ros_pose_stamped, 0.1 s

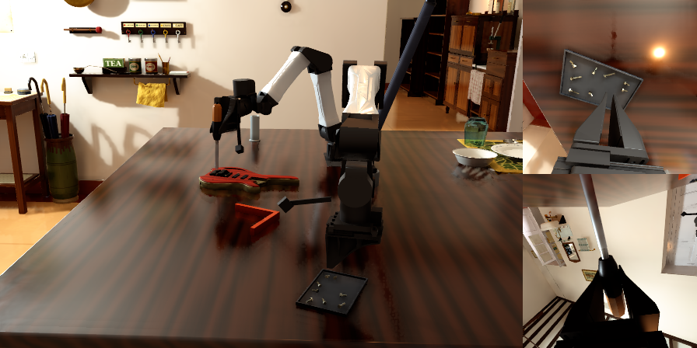R 463 7 927, 41 91 -3, -91 41 -1, 29. L 163 674 814, -2 4 -100, -24 -97 -3, 10. Camera 263 1599 1262, 4 -96 -28, -100 -4 1
right_pose: {position: {x: 0.4627, y: 0.0074, z: 0.9272}, orientation: {x: -0.390, y: 0.603, z: 0.375, w: 0.586}}
right_gripper: {position: 0.0293}
left_pose: {position: {x: 0.1627, y: 0.6743, z: 0.8143}, orientation: {x: -0.992, y: 0.123, z: 0.012, w: 0.017}}
left_gripper: {position: 0.0100}

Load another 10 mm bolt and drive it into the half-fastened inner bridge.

right_pose: {position: {x: 0.4628, y: 0.0074, z: 0.9269}, orientation: {x: -0.390, y: 0.603, z: 0.375, w: 0.586}}
right_gripper: {position: 0.0193}
left_pose: {position: {x: 0.1456, y: 0.6989, z: 0.8112}, orientation: {x: -1.000, y: -0.003, z: -0.004, w: 0.011}}
